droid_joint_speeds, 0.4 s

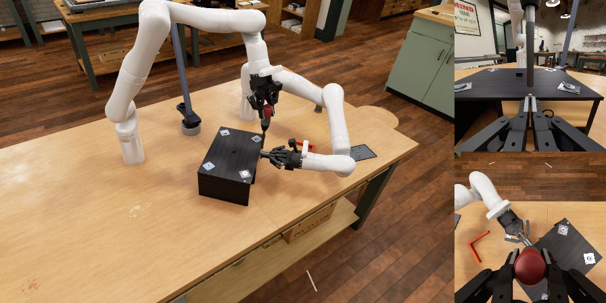R joints 40 31 -32 69 38 77 106, 447 102 339, 39 1 -92, 1 -100 -1, 36. L joints -17 89 -54 54 -11 104 120, 465 116 133, -76 -65 -6, -65 76 0, 2. Camera 1112 -519 932, -62 42 -66, 54 84 2

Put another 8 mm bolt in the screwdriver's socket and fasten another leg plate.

[0.00, 0.00, 0.00, 0.00, 0.00, 0.00, 0.00, 0.70, -0.01, -0.20, 0.03, 0.13, 0.10, -0.16, -0.02, 0.97]
